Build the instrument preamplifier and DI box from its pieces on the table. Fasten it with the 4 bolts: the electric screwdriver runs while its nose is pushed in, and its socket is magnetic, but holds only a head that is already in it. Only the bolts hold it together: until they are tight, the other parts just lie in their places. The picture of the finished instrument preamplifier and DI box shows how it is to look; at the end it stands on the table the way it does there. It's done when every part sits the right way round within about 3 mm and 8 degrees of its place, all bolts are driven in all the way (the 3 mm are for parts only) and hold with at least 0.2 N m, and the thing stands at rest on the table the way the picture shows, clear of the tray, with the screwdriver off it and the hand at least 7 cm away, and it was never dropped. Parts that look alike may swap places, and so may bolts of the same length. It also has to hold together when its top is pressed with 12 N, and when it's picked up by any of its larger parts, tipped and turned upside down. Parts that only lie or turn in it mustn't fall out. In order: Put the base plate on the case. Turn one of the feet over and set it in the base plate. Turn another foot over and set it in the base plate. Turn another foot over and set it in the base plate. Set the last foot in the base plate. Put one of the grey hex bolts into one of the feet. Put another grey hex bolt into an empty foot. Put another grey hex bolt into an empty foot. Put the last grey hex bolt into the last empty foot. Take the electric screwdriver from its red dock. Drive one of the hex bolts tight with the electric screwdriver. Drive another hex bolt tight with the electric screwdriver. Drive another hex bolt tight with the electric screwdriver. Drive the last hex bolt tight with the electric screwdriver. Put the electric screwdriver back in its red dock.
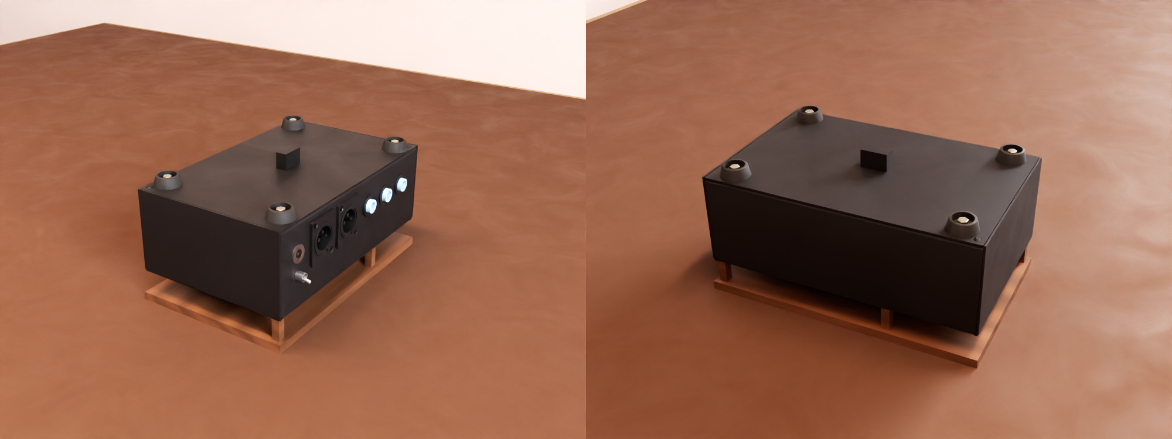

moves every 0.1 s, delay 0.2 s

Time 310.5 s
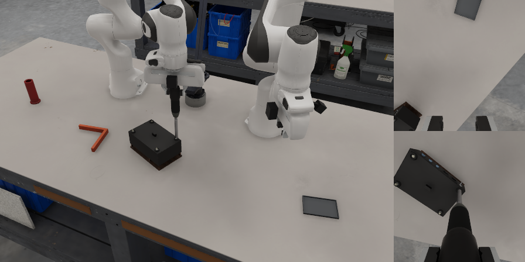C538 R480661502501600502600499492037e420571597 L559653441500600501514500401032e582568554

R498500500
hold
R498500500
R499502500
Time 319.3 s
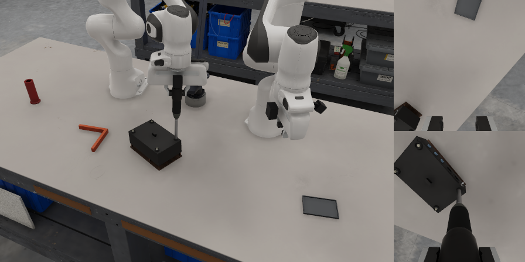C538 R480663505499600495600501507037e421570599 L559653441500600501514501401032e582568554

R496501483512501498500
R506506482511500504500 L500500500
R515506490506500509500
R519505501499500511500
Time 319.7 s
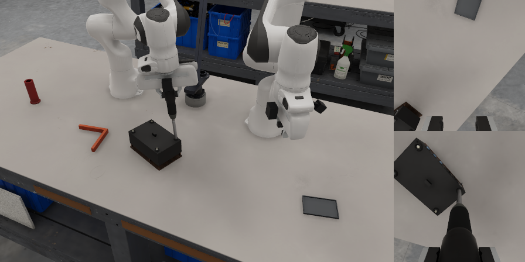C538 R476663500507600506600492506037e419571598 L559653441500600500514500401032e582568555

R515501511493500509500
R507498517489500504500 L500500500
R495500517490500496500
R486506513493500491500
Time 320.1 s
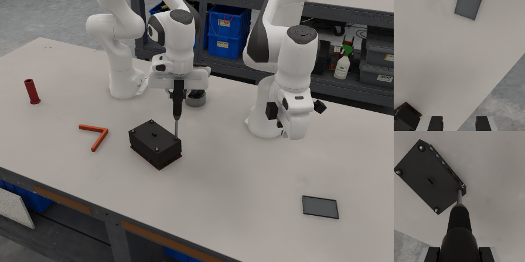C538 R483663501494600503600506506037e421573591 L559653441500600501514500401032e582568555

R482507502500500489500
R484504491507500491500
R493502484512501496500
R504498482512501503500
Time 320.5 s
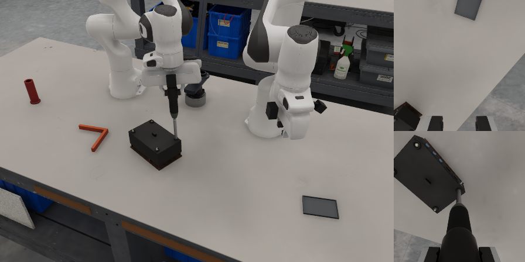C538 R477663504507600496599494508037e420569604 L559653441500600501514501401032e582568555

R514500488507500509500
R518506496502500511500
R515506507495499509500
R509506516490499505500
